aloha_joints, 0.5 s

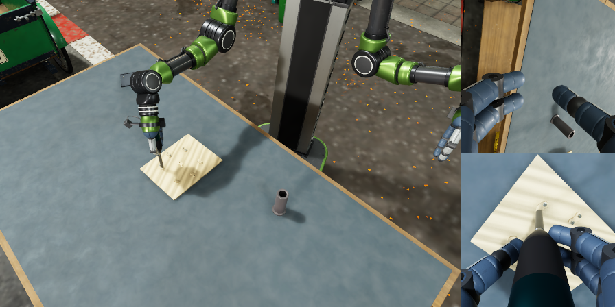R joints 12 24 74 28 -68 134, 663 -296 134, 1 0 -100, -87 -50 -1, 22, tips 0 -20 145, 12 18 146, -12 19 147. L joints 68 1 112 70 -86 114, 400 542 258, 54 -8 -84, 82 -15 55, 26, tips 0 22 146, 12 -21 147, -12 -21 147. Torso joints 699. Base. Camera 1194 251 992, -56 -28 -78, -44 90 0
[1.195, 0.023, 1.951, 1.225, -1.502, 1.996, 0.20, 0.000, 0.022, 0.146, 0.012, -0.021, 0.147, -0.012, -0.021, 0.147, 0.213, 0.412, 1.286, 0.490, -1.180, 2.340, 0.17, 0.000, -0.020, 0.145, 0.012, 0.018, 0.146, -0.012, 0.019, 0.147, 0.699, 0.000, 0.000, 0.000]

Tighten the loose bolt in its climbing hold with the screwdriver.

[1.191, 0.023, 1.950, 1.222, -1.499, 1.997, 0.21, 0.000, 0.022, 0.146, 0.012, -0.020, 0.147, -0.012, -0.021, 0.147, 0.211, 0.419, 1.243, 0.494, -1.150, 2.324, 0.06, 0.000, 0.003, 0.135, 0.012, 0.000, 0.139, -0.012, 0.000, 0.139, 0.698, 0.000, 0.000, 0.000]
